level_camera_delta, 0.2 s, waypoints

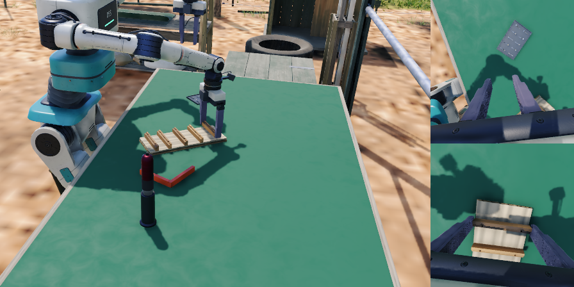R 28 799 1626, 0 100 0, 46 0 -89, 119. L -81 551 1940, 0 100 0, 98 0 -21, 44. Base. Camera 1598, 3 47 88, 100 -6 0

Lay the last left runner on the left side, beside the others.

R500504500500500500490 L500500500 B500500500
